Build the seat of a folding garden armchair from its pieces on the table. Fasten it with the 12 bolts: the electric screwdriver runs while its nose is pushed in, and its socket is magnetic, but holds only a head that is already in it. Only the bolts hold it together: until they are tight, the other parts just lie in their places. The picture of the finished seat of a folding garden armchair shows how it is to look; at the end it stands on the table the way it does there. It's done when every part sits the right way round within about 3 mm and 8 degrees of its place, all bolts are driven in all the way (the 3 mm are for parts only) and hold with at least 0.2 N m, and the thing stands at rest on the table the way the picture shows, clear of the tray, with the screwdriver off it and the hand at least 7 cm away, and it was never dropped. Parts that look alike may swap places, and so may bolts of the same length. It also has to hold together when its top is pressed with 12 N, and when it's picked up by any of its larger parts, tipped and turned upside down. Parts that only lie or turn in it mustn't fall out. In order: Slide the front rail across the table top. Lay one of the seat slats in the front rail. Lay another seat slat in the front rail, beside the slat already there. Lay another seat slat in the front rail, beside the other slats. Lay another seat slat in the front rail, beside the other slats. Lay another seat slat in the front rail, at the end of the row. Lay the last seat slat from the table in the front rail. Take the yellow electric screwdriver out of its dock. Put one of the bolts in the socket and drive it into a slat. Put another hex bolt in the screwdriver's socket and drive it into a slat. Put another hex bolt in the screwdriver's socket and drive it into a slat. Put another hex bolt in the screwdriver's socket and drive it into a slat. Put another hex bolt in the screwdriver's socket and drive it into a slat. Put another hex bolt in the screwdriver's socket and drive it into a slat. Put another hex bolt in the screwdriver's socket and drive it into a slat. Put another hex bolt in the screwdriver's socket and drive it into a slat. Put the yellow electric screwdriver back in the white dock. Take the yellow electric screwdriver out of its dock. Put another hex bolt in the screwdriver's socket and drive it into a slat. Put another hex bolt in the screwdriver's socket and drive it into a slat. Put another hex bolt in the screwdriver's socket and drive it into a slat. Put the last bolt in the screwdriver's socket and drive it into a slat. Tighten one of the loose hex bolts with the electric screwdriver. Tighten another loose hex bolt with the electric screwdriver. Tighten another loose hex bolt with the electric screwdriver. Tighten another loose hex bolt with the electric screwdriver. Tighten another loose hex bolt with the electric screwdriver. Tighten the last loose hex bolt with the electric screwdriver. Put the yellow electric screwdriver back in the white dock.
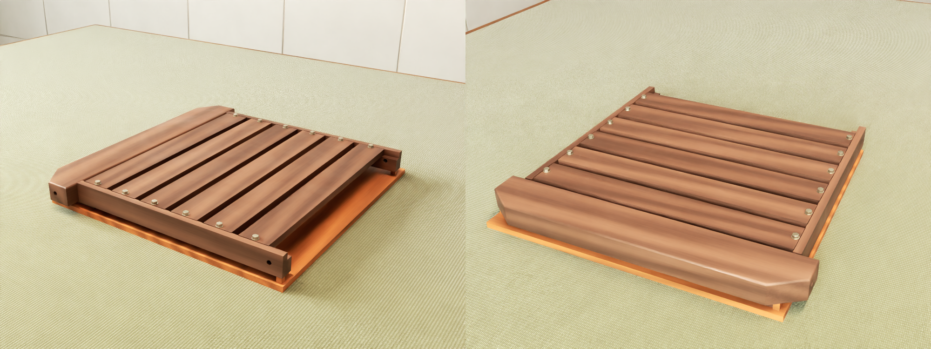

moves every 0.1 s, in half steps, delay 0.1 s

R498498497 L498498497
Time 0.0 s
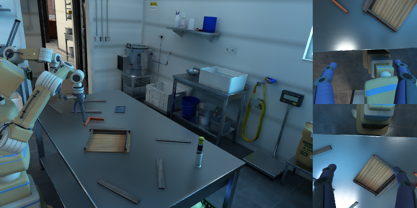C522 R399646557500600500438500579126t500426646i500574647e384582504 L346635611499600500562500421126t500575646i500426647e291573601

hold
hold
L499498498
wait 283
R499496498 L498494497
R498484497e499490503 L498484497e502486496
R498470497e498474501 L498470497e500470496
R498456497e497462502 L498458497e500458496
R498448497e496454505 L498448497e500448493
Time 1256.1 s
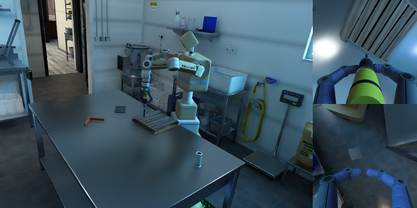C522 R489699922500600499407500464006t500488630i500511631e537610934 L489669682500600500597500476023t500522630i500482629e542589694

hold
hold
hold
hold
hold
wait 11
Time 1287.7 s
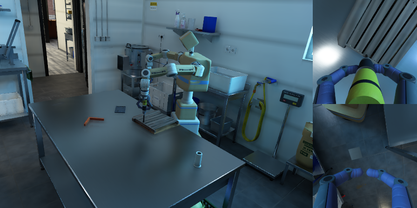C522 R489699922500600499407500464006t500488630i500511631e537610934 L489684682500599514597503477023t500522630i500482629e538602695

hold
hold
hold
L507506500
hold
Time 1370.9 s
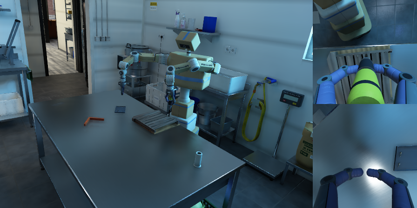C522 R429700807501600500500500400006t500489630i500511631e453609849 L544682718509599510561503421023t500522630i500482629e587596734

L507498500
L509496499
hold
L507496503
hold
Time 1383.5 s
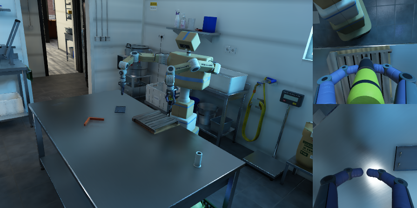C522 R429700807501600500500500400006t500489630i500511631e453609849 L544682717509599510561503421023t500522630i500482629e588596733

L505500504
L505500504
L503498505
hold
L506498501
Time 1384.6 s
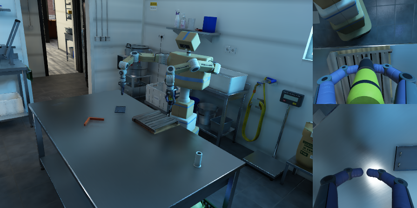C522 R429700807501600500500500400006t500489630i500511631e453609849 L544682718509599510561503421023t500522630i500482629e588596733

hold
L507498503
L505498504
hold
hold
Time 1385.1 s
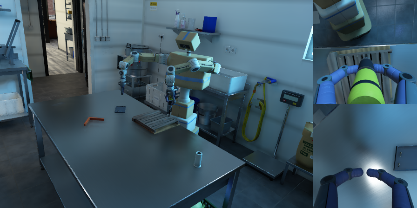C522 R429700807501600500500500400006t500489630i500511631e453609849 L544682718508599510561503421023t500522630i500482629e588596733

L505498504
hold
hold
hold
hold
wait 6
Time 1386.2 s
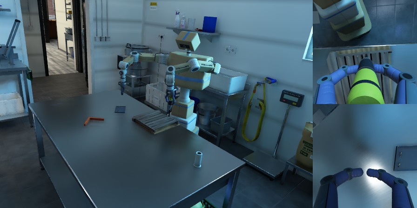C522 R429700807501600500500500400006t500489630i500511631e453609849 L544682718509599510561503421023t500522630i500482629e588596733

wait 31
L506500501
L506502501
L507504503
L507506503
L506508501
L506508501
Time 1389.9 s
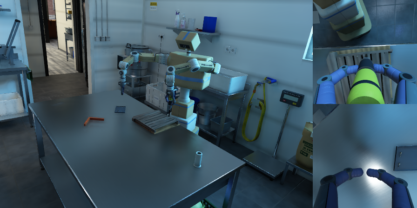C522 R429700807501600500500500400006t500489630i500511631e453609849 L544683718508599510561503421023t500522630i500482629e588597733

L505508504
hold
hold
hold
L507504503
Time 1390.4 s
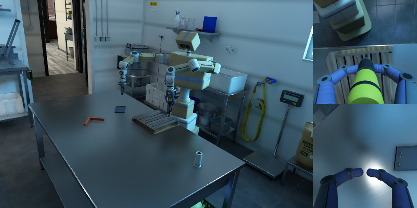C522 R429700807501600500500500400006t500489630i500511631e453609849 L544683718508599510561503421023t500522630i500481629e587597734

hold
hold
hold
hold
hold
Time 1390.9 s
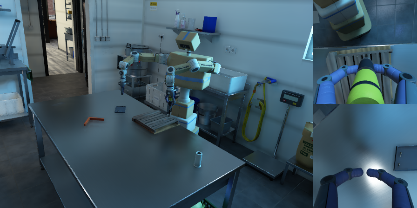C522 R429700807501600500500500400006t500489630i500511631e453609849 L544683718508599510561503421023t500522630i500482629e587597733

hold
hold
hold
hold
hold
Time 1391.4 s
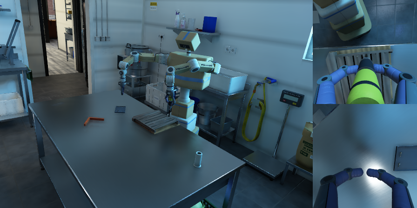C522 R429700807501600500500500400006t500489630i500511631e453609849 L544683718508599510561503421023t500522630i500482629e587597733

hold
hold
hold
hold
hold
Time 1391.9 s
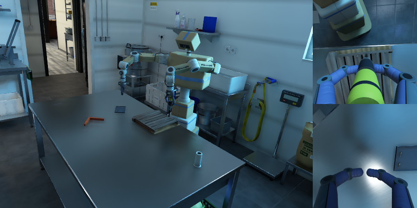C522 R429700807501600500500500400006t500489630i500511631e453609849 L544684718508599510561503421023t500522630i500482629e587597733

hold
hold
hold
hold
hold
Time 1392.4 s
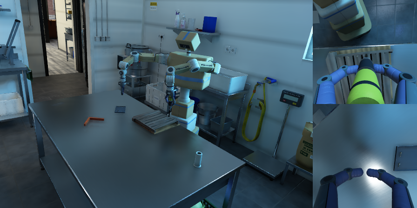C522 R429700807501600500500500400006t500489630i500511631e453609849 L544684718508599510561503421023t500522630i500482629e587597733

hold
hold
hold
hold
hold
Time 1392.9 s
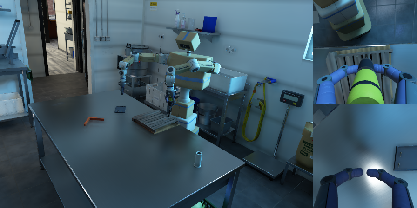C522 R429700807501600500500500400006t500489630i500511631e453609849 L544684718508599510561503421023t500522630i500482629e587597733

hold
hold
hold
hold
hold
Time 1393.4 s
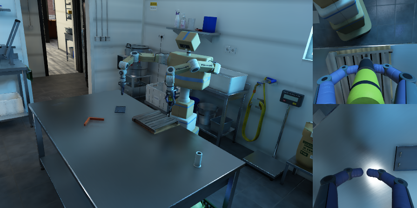C522 R429700807501600500500500400006t500489630i500511631e453609849 L544684718508599510561503421023t500522630i500482629e587597733

hold
hold
hold
hold
hold
hold
hold
hold
hold
hold
hold
hold
hold
hold
Lt500481489
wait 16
Li500528480
hold
hold
Le501494502
hold
L507500503500496500500
L504496502500490500500
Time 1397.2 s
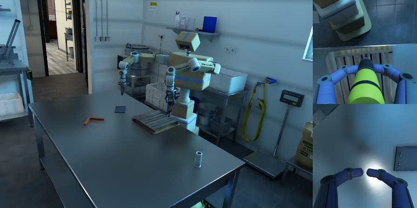C522 R429700807501600500500500400006t500489630i500511631e453609850 L544684718509599510561503421023t500522630i500482629e588596733

L506498501500490500500
L504496502500492500500
L506496501501498502500
L507494503501504502500
L507492503498500501500
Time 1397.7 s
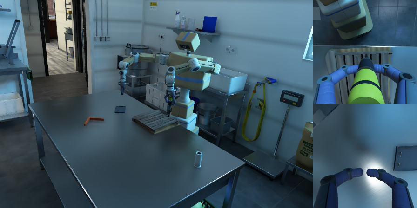C522 R429700807501600500500500400006t500489630i500511631e453609850 L544683718508599511566503425023t500522630i500482629e588596733

L506492501497492499500i500528479
L506490501500496500500
L505488504501506502500
L504488502
L503488501500498500500
